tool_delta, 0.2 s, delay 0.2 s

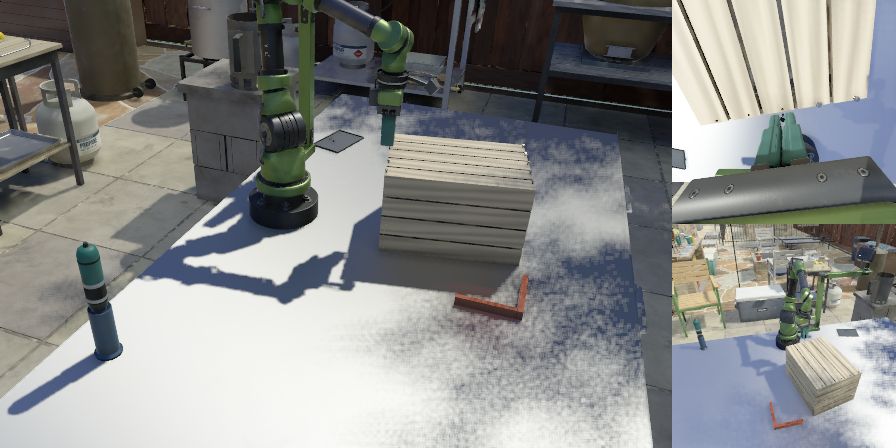R 131 519 1237, 0 100 0, -16 0 -99, 6. Camera 745, 2 51 86, 100 -3 0

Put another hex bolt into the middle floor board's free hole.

R501499504500500500494
